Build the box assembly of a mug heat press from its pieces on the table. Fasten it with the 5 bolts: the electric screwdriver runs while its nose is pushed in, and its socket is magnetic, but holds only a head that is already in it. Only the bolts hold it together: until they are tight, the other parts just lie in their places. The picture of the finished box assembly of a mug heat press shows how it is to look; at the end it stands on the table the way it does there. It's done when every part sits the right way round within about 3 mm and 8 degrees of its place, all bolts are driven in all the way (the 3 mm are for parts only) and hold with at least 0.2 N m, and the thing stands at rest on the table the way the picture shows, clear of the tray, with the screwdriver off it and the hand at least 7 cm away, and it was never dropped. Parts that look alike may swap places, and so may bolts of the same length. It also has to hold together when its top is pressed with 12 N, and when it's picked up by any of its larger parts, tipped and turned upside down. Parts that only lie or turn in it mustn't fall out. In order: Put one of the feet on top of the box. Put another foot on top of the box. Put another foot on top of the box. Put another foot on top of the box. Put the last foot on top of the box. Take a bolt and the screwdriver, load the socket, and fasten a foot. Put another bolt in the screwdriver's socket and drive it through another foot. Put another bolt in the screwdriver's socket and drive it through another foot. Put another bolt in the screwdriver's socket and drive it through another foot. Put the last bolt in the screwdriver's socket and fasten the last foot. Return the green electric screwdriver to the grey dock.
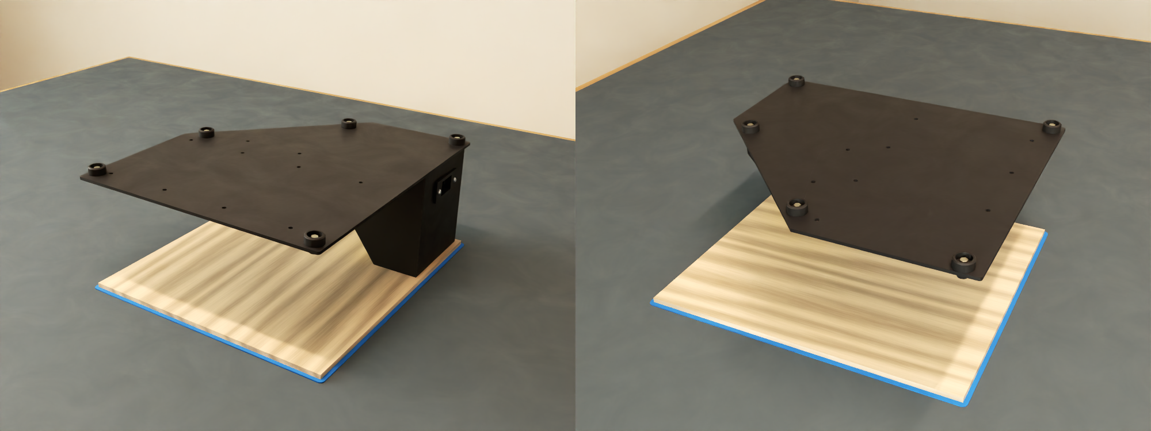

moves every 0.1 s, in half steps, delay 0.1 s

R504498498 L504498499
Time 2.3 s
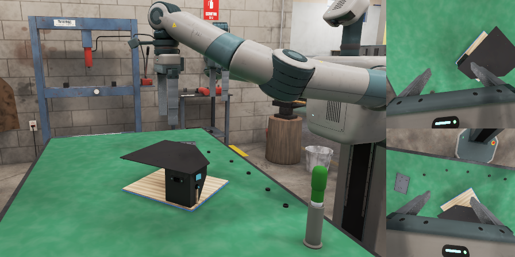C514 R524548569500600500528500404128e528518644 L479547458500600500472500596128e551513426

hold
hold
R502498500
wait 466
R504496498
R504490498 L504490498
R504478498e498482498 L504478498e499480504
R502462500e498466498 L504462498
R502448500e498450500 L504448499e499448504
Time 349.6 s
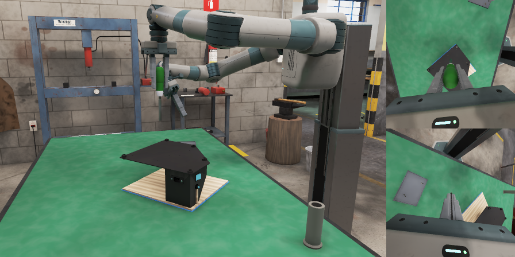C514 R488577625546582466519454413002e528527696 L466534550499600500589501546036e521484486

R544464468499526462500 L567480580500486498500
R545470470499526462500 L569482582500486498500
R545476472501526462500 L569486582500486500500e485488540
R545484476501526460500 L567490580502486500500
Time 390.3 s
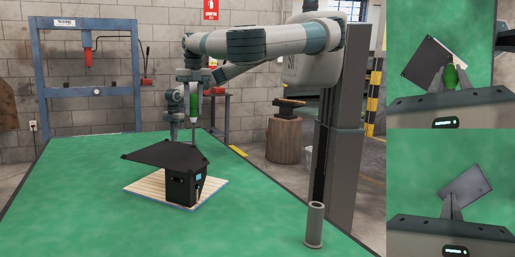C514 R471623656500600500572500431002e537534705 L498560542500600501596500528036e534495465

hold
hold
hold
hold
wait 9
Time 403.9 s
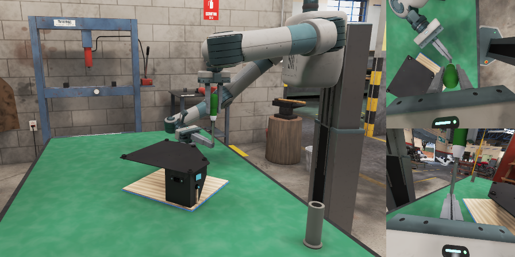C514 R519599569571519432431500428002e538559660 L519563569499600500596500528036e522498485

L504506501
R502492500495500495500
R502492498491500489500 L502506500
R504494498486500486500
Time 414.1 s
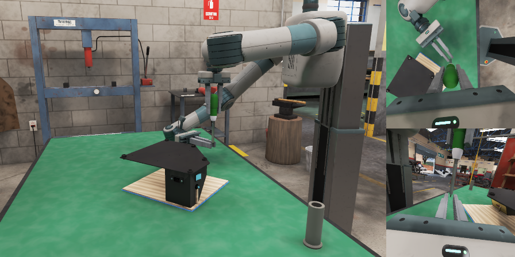C514 R519599568572502431431500428016e539560651 L519563569499600500596501528036e522498485

R478512535497498508500 L501474496500502500500
R480512547493494521500 L498466484
R492508549488490534500 L496462472500504500500
R508502543487488540500e493492553 L497468460500506500500
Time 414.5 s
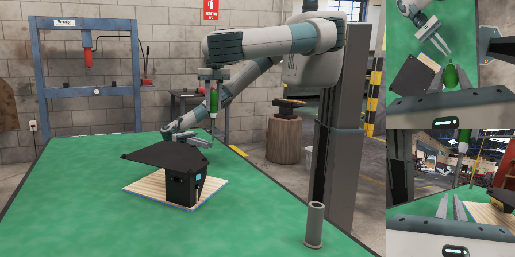C514 R516601574573506432433493426016e536557649 L518560567499600500596501527036e523496484

R517496536485486542500 L496474454500508500500
R522492531485484542500 L494478450500510500500
R520492532483484542500 L493482448500510500500
R518496530485482542500 L491484447500512500500
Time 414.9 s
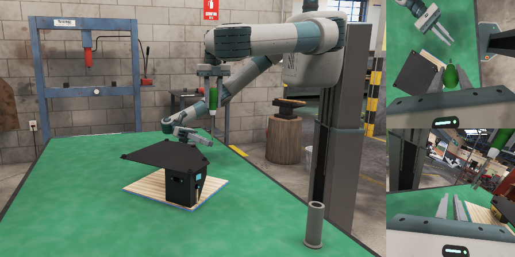C514 R517601580576517437442473423016e536557660 L518556560500600500597500522036e526493476

R516496532485482540500 L493486446500512500500
R514498530485482540500 L493486446498514500500
R512498533485480538500 L493488446498514500500
R510500533485478538500 L493488446498514500500
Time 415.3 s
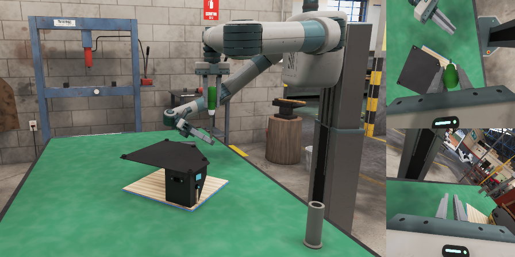C514 R520601585576532443460453421016e537556669 L516554551500600501599500515036e532492467

R507502535485478538500 L493488446500514500500
R505504536485478538500 L493488446500516500500
R503504538487478538493 L493490446500516500500
R501506538487476538500e496482533 L491490447498516500500
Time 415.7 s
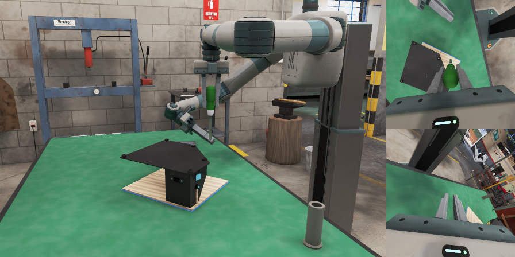C514 R521602592573546450487438423016e538555676 L514552540500600500600500504036e538491460

R497508541487474538500 L491490447498516500500
R495508541487474538500 L491490447500516500500
R493508541489472536500 L493490446500516500500
R491508541489472536500 L495490446500514500500
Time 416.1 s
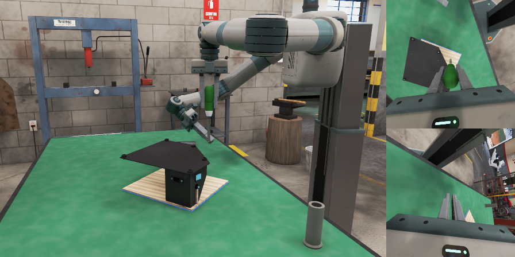C514 R520603599568559457514432428008e538552683 L512551530500600500600500494036e545490453

R489510542490470536500 L495490448498514500500
R488512544490470536500 L493490446500514500500
R488512544490470536500 L491492447500514500500
R486512544492470535500 L491494447500512500500
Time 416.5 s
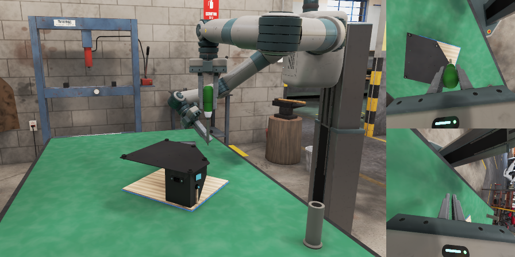C514 R518605605562570464538433436008e538549688 L511550521500600500599500487036e551489447

R483512542492468533500 L493496446498510502500
R481510543494468533500 L493498446498510502500e533494478
R481512543494468533500e499482526 L494504450500510500500
R480510545496466533500 L495512460500508500500e522500485
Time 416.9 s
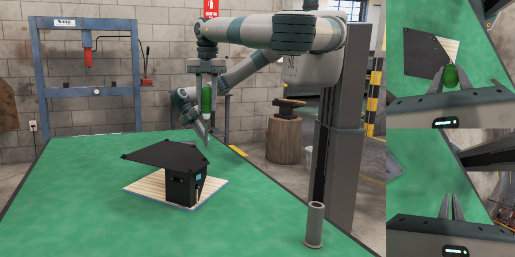C514 R515607612553580471562440449008e539546693 L509550511500600500598500479036e558489442

R478514545496466533500 L499518474
R474506546496466533500 L498512488
R476508546498466531500 L502512498
R476508546500464530500
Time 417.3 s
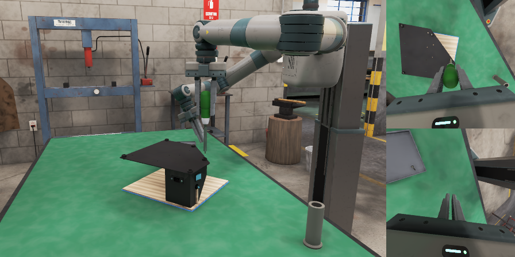C514 R510610621539590479584456468008e539543699 L508553505500600500597500476036e562490440

R473508544502464530500
R471506544502464530500
R471504544502464530500
R471504544504462528500
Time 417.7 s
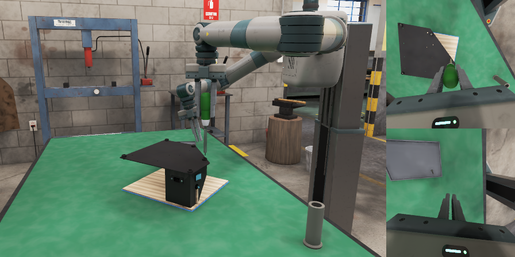C514 R505611629526596487596473488008e540540703 L508554505500600500597500476036e562490440

R471504544506462528500
R469504544508462527500
R471508542508464527500
R475516538507468523500
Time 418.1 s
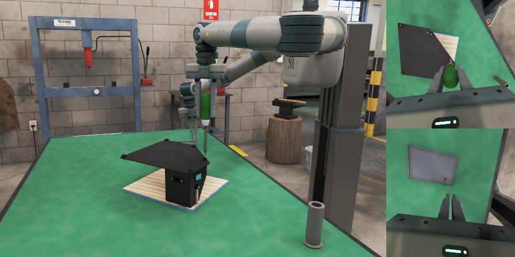C514 R500612636511599495599489511008e542537708 L508554505500600500597500476036e562490440

R480524531507474519500
R488532520506484511500
R495532511503492508500
hold
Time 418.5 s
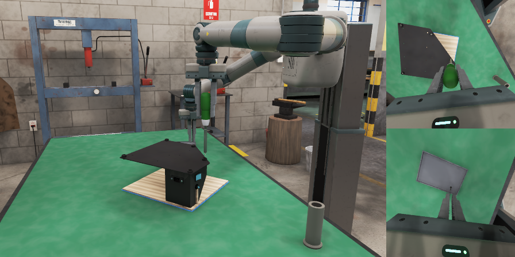C514 R496617641501600500597499525008e543537711 L508554506500600500597500476036e562490440

R500508502
hold
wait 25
R502498502500500500503
R501500508
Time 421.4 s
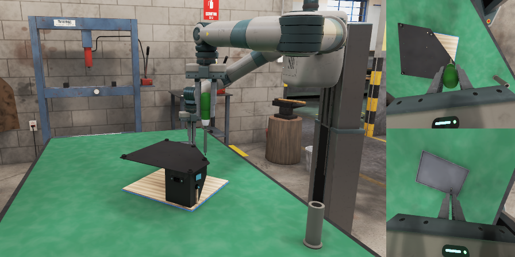C514 R496619641500600500597500526008e544538710 L508554506500600500597500476036e562490440

R498502516
R495506525
R491508527
R493510525
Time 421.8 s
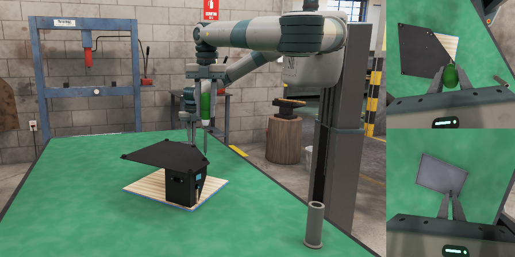C514 R495620643500600500597500526011e545538712 L508554505500600500597500476036e562490440

R494510519
R500510512
R501508506
R502506504
